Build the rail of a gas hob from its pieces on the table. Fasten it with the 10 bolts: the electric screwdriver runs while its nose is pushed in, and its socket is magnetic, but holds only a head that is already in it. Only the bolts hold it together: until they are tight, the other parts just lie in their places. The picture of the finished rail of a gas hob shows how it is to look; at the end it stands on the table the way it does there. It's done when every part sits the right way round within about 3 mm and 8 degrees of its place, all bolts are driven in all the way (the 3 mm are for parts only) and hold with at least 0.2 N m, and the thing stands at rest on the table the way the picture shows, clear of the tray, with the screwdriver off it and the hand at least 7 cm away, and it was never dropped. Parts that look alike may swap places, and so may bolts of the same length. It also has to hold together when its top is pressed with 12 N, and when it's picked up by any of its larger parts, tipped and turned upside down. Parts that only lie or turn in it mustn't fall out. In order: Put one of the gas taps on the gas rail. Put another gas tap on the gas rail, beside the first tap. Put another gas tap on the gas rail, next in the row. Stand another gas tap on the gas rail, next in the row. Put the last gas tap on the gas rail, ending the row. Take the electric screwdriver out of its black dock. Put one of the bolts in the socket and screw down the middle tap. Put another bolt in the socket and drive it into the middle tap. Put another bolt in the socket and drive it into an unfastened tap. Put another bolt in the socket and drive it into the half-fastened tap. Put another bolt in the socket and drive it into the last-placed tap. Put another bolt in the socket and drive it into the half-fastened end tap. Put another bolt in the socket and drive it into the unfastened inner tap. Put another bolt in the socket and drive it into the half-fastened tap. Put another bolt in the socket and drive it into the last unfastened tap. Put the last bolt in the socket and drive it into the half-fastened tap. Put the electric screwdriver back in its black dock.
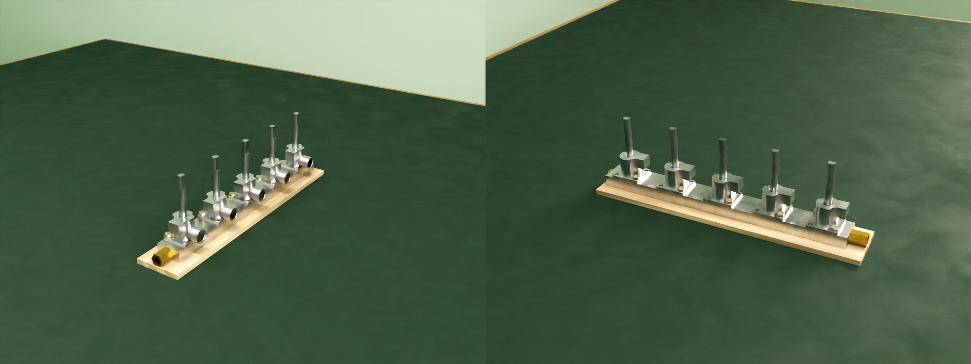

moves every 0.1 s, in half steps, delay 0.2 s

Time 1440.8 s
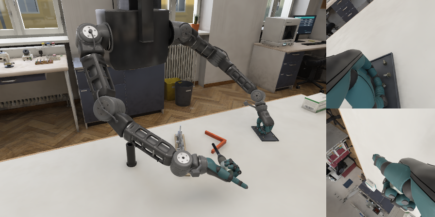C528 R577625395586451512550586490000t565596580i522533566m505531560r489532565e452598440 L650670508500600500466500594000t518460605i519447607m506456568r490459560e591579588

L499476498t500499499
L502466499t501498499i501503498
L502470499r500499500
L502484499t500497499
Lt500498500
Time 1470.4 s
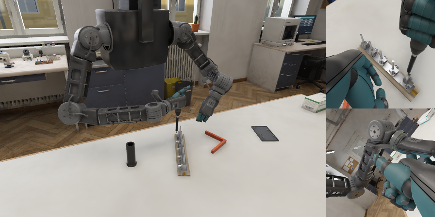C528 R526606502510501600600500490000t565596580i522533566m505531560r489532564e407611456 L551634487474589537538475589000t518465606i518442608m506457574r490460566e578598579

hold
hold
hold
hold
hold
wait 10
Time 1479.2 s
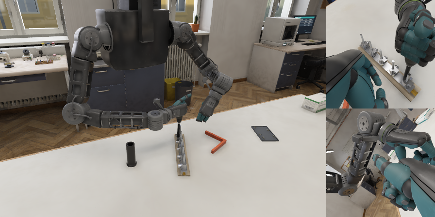C528 R528617502510502599599498490000t565595580i522533566m505531560r489531564e409613460 L551634487474589537538475589000t518465606i518442608m506457574r490460566e578598579

R499508498
hold
R499508498
hold
R497508499
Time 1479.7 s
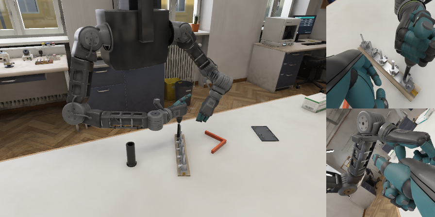C528 R528617502510502599599498490000t565595580i522533566m505531560r489531564e409613460 L551634487474589537538475589000t518465606i518442608m506457574r490460566e578598579

hold
hold
hold
hold
hold
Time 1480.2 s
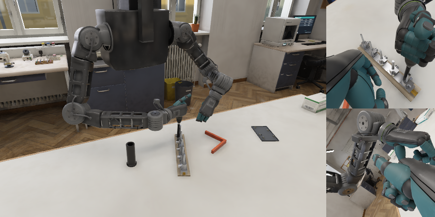C528 R528617502510502599599498490000t565595580i522533566m505531560r489531564e409613460 L551634487474589537538475589000t518465606i518442608m506457574r490460566e578598579

L500500500
R499508498
hold
R498508497
R496508498
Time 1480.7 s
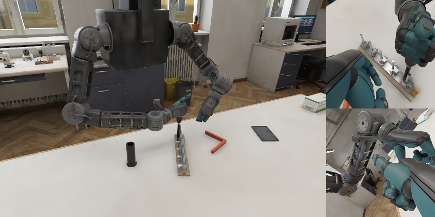C528 R528617502510502599599498490000t565596580i522533566m505531560r489531564e409613460 L551634487474589537538475589000t518465606i518442608m506457574r490460566e578598579

R497510499
hold
hold
R499508498
hold
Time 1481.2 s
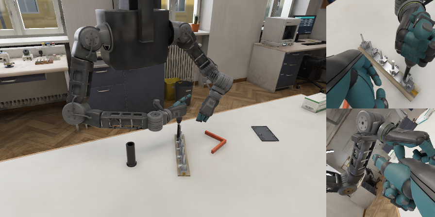C528 R528618502510502599599498490000t565595580i522533566m505531560r489531564e409613460 L551634487474589537538475589000t518465606i518442608m506457574r490460566e578598579

hold
hold
R499510498
hold
hold
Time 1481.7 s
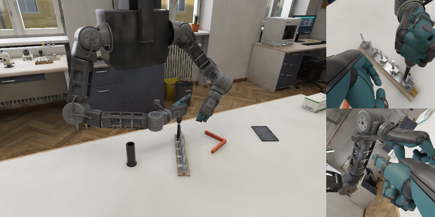C528 R528618502510502599599498490000t565595580i522533566m505531560r489531564e409613460 L551634487474589537538475589000t518465606i518442608m506457574r490460566e578598579

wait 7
R497506499
R498502501
R498500501501498502500
R499498498
R498496497502496499500
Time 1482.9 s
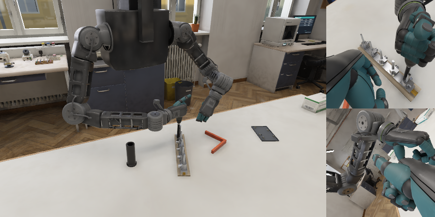C528 R528617502510502599599498490000t565595580i522533566m505531560r489531564e409613460 L551634487474589537538475589000t518465606i518442608m506457574r490460566e578598579

R498496497502496499500
R499494498500496500500
R499492498
hold
R500498500498500501500
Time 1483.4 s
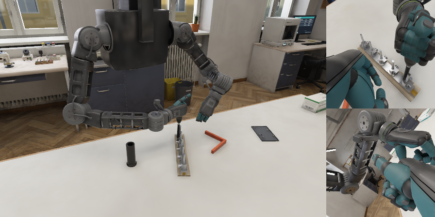C528 R527616502506501600600498494000t565595580i522533566m505531560r489531564e410613459 L551634487474589537538475589000t518465606i518442608m506457574r490460566e578598579

hold
R500500500
hold
hold
hold
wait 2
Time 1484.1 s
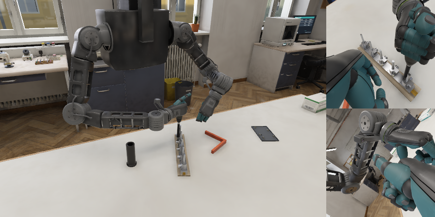C528 R527616502506501600600499494000t565595580i522533566m505531560r489531564e410613459 L551634487474589537538475589000t518465606i518442608m506457574r490460566e578598579

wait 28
R500496500 L505502501499500498500
R500490500 L518504503496500498500
R500478500500502500500 L538510506494500497500
R500464500 L563516510493498495500
R494448501498504501500e487488477 L581522513490496494500
R487434501498506501500 L590524515487496494500
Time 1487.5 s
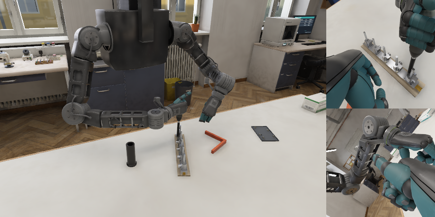C528 R527611502507501600600499493000t565595580i522533566m505531560r489531564e409612458 L559637488476591533537477590000t518465606i518442608m506457574r490460566e579596583

R484430493501506502500 L592528516484498493500
R494432473506506506500 L597530516486498492500e497488523
R511444452511508512500 L601530515486496492500
R524464430518512520500 L599528515486496492500
R533482421523516524500 L598528517486496492500
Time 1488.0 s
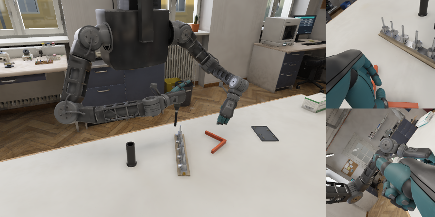C528 R527593495515496599599506485000t565595580i522533566m505531560r489531564e406608451 L588645492481596518533488594000t518465606i518442608m506457574r490460566e579591590

R540492417523518524500e512488472 L598524517486496492500
R543498415525518523500 L599524515486498492500
R546506411526518522500 L598524510486498492500
R545514409526520522500 L598528510486496492500
R546518408526520522500 L599532512486496492500
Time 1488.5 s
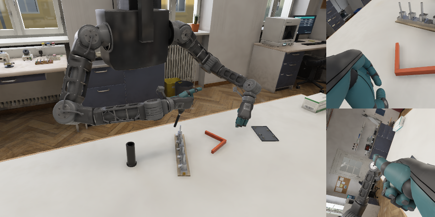C528 R537592474531479593592529475000t565595580i522533566m505531560r489531564e409605445 L612651496487599506530498595000t518465606i518442608m506457574r490460566e580591588

R547518410528520521500e526492481 L599534512486496492500
R547520410528522521500 L598534510486496492500
R547520413527522519500 L596532509487498494500
R543524418529520518500 L589528511487498494500
R541526419529520518500 L578522511489496493500
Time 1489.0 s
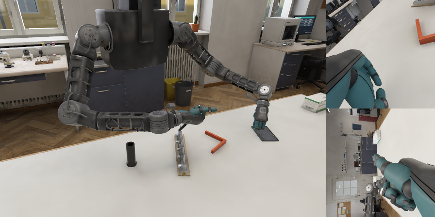C528 R550596449553464577580553470000t565595580i522533566m505531560r489531564e417604441 L638660498492599493527509596000t518465606i518442608m506457574r490460566e584594576

R539528420528522516500 L555518507494498494500
R539530420530522515500 L533512504497498495500
R542536420530522515500e538492490
R542540420529522514500 L503502501500500500500
R542544420529522514500 L500500500
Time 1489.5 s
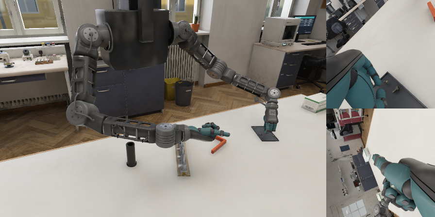C528 R562604426571454554566571474000t565595580i522533566m505531560r489531564e427603440 L651664500496599486526514596000t518465606i518442608m506457574r490460566e588592566

R542544420530522513500
R539548424529522511500
R535552429527520510500
R534552434526518508500
R528544445520516507500
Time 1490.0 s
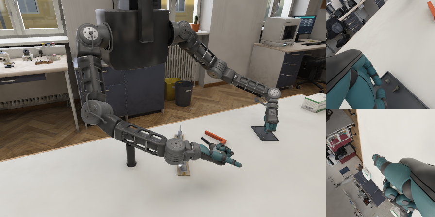C528 R572617404583450526555582483000t565595580i522533566m505531560r489531564e442602441 L651664500496599487526514595000t518465606i518442608m506457574r490460566e588592566

R520534463515512505500
R511520480509508504500
R504510491505504504500
R502502496
hold
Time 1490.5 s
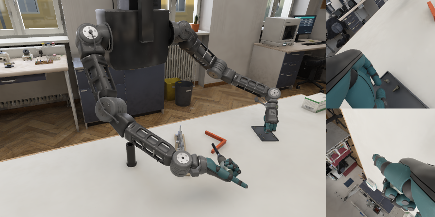C528 R577625395586451512551585488000t565595580i522533566m505531560r489531564e453599442 L651664500496599487526514595000t518465606i518442608m506457574r490460566e588592566

hold
hold
hold
R500500500503500501500
hold
R500498500501500502500
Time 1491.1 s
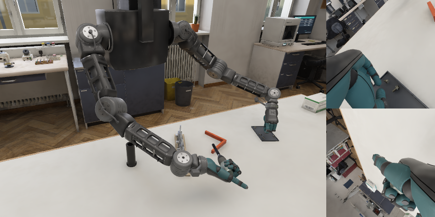C528 R577625395586451512551586489000t565595580i522533566m505531560r489531564e453599442 L651664500496599487526514595000t518465606i518442608m506457574r490460566e588592566

hold
hold
R502500499
hold
hold
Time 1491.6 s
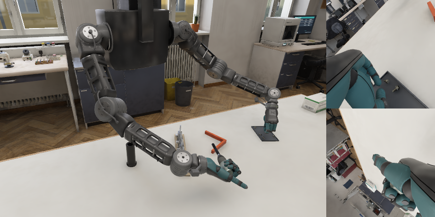C528 R577625395586451512550586489000t565595580i522533566m505531560r489531564e452599442 L651664500496599487526514595000t518465606i518442608m506457574r490460566e588592566

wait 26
L497504502502500499500
L490508503505502497500
L484516505508504498500
L481522504510506497500
L483524503508506498500
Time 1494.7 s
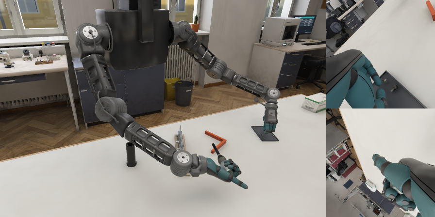C528 R577625395586451512550586489000t565595580i522533566m505531560r489531564e453599442 L650665500497599489527511596000t518465606i518442608m506457574r490460566e587593567

L491522501
L497518499
L499512498
L500508500
hold
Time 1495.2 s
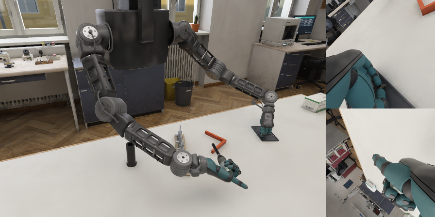C528 R577625395586451512550586489000t565595580i522533566m505531560r489531564e453599442 L647671501498600494530507595000t518464605i518442608m506457574r490460566e586594566

Li500499501
Lt499497502i500504501
hold
Lt500497501
Lt500498500i500504500
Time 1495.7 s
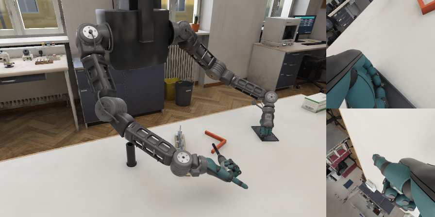C528 R577625395586451512550586489000t565595580i522533566m505531560r489531564e453599442 L647671501498600494530507595000t517461606i519445607m506457574r490460566e586594566

Lt500502500i500501500
Lt501498498i501503498m500500499r500500499
Lt501497498i501504498m500500498r500500498
Lt501496498m500500497r500500497
Li500505498m500500497
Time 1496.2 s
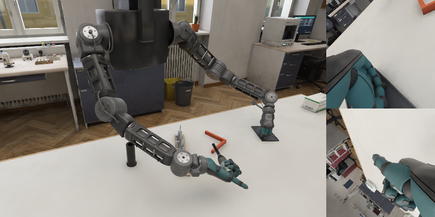C528 R577625395586451512550586489000t565595580i522533566m505531560r489531564e453599442 L648671501498600494530507595000t518461605i519446607m506457573r490460566e587594566

Lt501495498i501505498m500500497r500499498
L498500504i501506498m500500497r500499498
L498494504t500494498i501506497m500500497r500500497
L501486502t500497499i500504498m500500497r500500497
L502476499t500500501i500501499m500500497
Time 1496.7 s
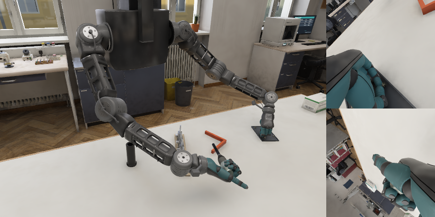C528 R577625395586451512550586489000t565595580i522533566m505531560r489531564e453599442 L647670501498600494530507595000t518460605i519447607m506457568r490459561e586594567

L503468498m500499498r500499498
L502468499m500499500r500499500
L500480500t500498499m500500502
Lr500500501
hold
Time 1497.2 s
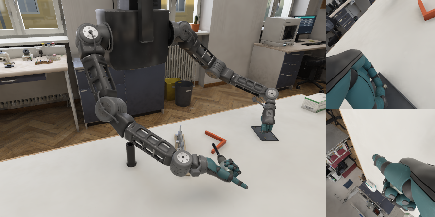C528 R577625395586451512550586489000t565595580i522533566m505531560r489531564e453599442 L647664501498600494530507595000t518461606i519447607m506456566r490458559e587593570

hold
Lt500499500r500500501
hold
Lm500500501
hold
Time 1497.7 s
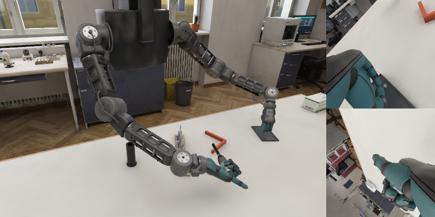C528 R577625395586451512550586489000t565595580i522533566m505531560r489531564e453599442 L647664501498600494530507595000t518460606i519446607m506456567r490458560e587593570

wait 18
L499500498
L495498496503498501500
L491498492506498503500
L485496486512494505500
L477492481516490504500
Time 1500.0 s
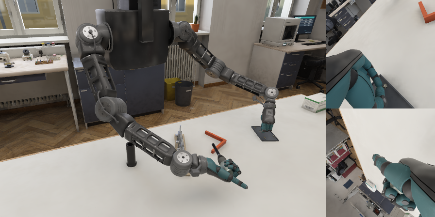C528 R577625395586451512550586489000t565595580i522533566m505531560r489531564e453599442 L646663500497600497529504596000t518460606i519446607m506456568r490458560e587593571

L463490475522488506500
L451490468526484508500
L442488460528478509500
L435486455530472508500
L426484455530468504500
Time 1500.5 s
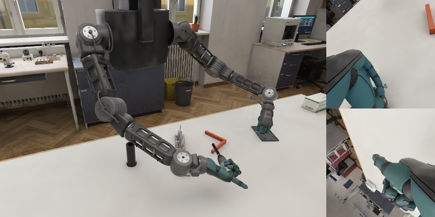C528 R577625395586451512550586489000t565595580i522533566m505531560r489531564e453599442 L635661494490598516516486598000t518460606i519446607m506456568r490458560e587593571

L422482457526464501500
L419482456521460500500
L420482454516456495500
L423482454509456492500
L427482454504456491500
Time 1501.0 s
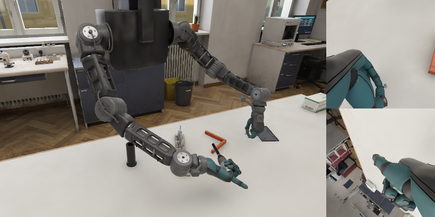C528 R577625395586451512550586489000t565595580i522533566m505531560r489531564e453599442 L614656482481593533483464592000t518460606i519446607m506456568r490458560e584595571

L431484457497454490500
L435484459492454491500
L435486464488454491500
L436484465483456491500
L438484469480456493500
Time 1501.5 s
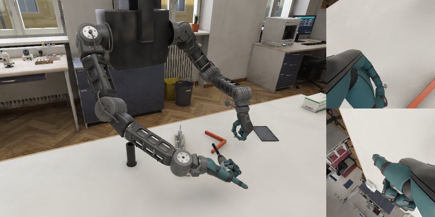C528 R577625395586451512550586489000t565595580i522533566m505531560r489531564e453599442 L594651470479596518440473575000t518460606i519446607m506456568r490458560e576603569

L440484472478458494500
L446488474476458495500
L447492473476460495500
L447492473475460496500
L446492474470460496500
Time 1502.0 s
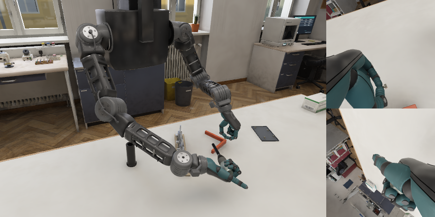C528 R577625395586451512550586489000t565595580i522533566m505531560r489531564e453599442 L580648462481598492416488553000t518460606i519446607m506456568r490458560e560612570

L449490476470462496500e429522502
L452490477471464498500
L462490474474468499500
L466490473477472500500
L473492474481476499500t499499499e473506485
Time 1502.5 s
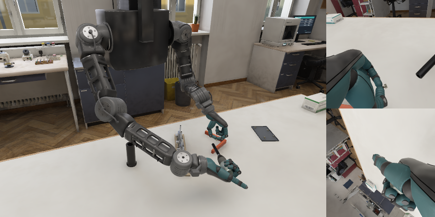C528 R577625395586451512550586489000t565595580i522533566m505531560r489531564e453599442 L567645453492591460402501521000t518460606i519446607m506456568r490458560e541617569

L479494475483482498500i500502500e501502486
L487496477487488498500e511500487
L490498483493492500500e510500485
L495498487e515500487
L499498491t501498499e520498491
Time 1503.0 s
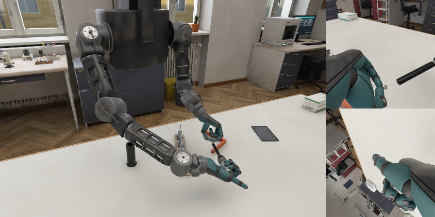C528 R577625395586451512550586489000t565595580i522533566m505531560r489531564e453599442 L562644447499586449400503507000t517460606i519447608m506456568r490458560e539618565

L501500495
hold
hold
hold
hold
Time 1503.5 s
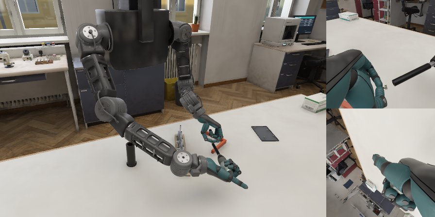C528 R577625395586451512550586489000t565595580i522533566m505531560r489531564e453599442 L562643446499586449400503507000t517460606i519447608m506456568r490458560e541618563

hold
hold
hold
Li500502498
hold
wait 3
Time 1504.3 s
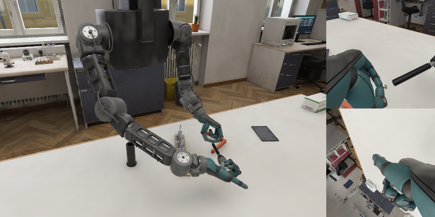C528 R577625395586451512550586489000t565595580i522533566m505531560r489531564e453599442 L562643446499586449400503507000t517460606i519447608m506456568r490458560e541618563

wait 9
Lt500498500
hold
hold
hold
hold
hold
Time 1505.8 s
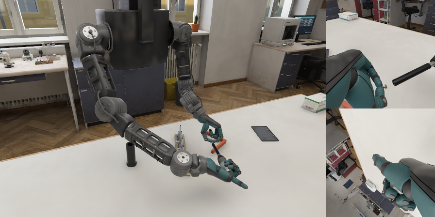C528 R577625395586451512550586489000t565595580i522533566m505531560r489531564e453599442 L562643446499586449400503507000t517460606i519446608m506456568r490458560e541618563

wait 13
L500498500498500504500
L500498500495500507500
L500498500494502513500
L500496500491502521500i500502499
L502494499490502527500t500498499
L501494497490502527500
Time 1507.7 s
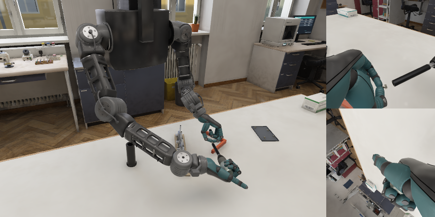C528 R577625395586451512550586489000t565595580i522533566m505531560r489531564e453599442 L562643446490583445401493508000t517460606i519446608m506456568r490458560e541618565

L500496496490502519500
L499496494493502511500e508498502
L499498494497502506500
hold
L501498497
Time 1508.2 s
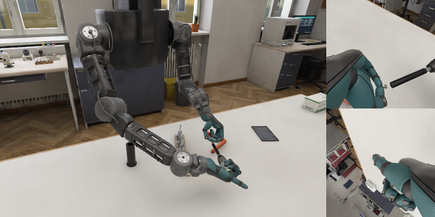C528 R577625395586451512550586489000t565595580i522533566m505531560r489531564e453599442 L561642445477576440403479511000t517460606i519446608m506456568r490458560e542618566

hold
hold
hold
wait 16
Lt501498499
hold
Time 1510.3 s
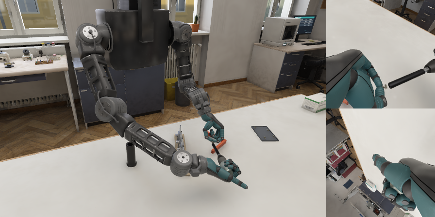C528 R577625395586451512550586489000t565595580i522533566m505531560r489531564e453599442 L561641444476576440403478511000t517460606i519446608m506456568r490458560e542618566

hold
hold
hold
hold
hold
